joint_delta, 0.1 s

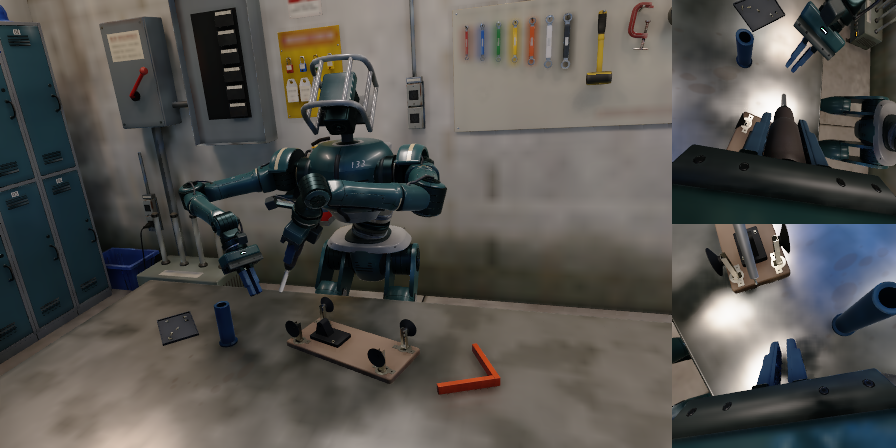R joints 78 63 -87 118 -95 52 -13, 448 -158 88, 28 49 -83, 91 -40 7, 10. L joints 92 19 -75 66 -63 92 -40, 508 9 235, -25 -49 -84, -97 10 24, 36. Torso joints 303. Base. Camera 1493 541 677, -87 -36 -32, -35 93 -10

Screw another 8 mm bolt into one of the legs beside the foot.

R516496500421554573300501 L544518488459487558510464 B500500500
